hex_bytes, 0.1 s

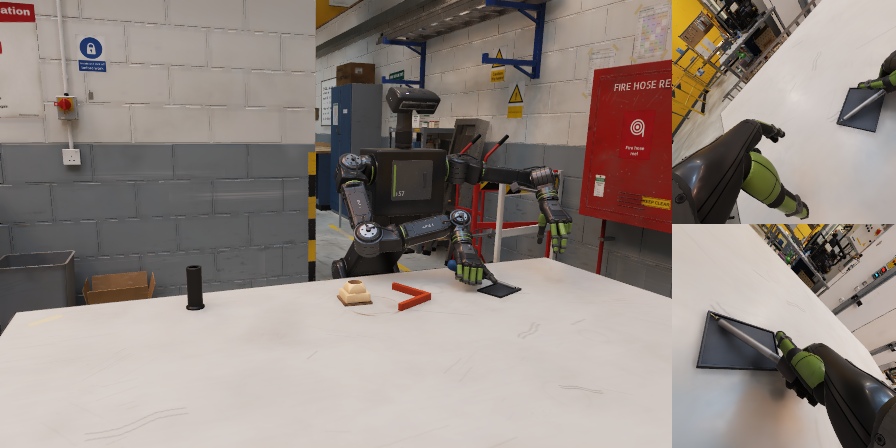R 405 469 1405, -9 99 -13, 12 -12 -99, 0, tips 65 96 79, 21 44 87, 5 39 81, -11 36 76, -29 44 74. L 662 346 1481, 0 100 1, -8 -1 100, 96, tips 15 11 123, 23 -104 125, 6 -104 125, -10 -40 66, -21 -40 60. Base. Camera 468, 0 19 98, 100 -1 0

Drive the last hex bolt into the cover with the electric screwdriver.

805804809800800800FFF8008008008008008008008008008008008008008008008047FE7FF800800800003800800800800800800800800800800800800800800800800800800
